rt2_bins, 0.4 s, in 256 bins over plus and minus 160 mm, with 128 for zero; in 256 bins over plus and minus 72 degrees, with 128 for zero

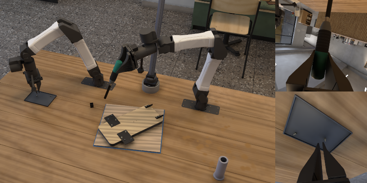R 280 -560 42, -13 -9 -99, 69 -72 -3, 8. L 280 -86 303, 66 -72 -21, 72 68 -9, 30. Camera 1355 363 1150, -73 -24 -64, -32 95 1

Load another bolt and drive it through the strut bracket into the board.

0 128 116 121 124 128 94 227 128 128 128 128 128 128 188
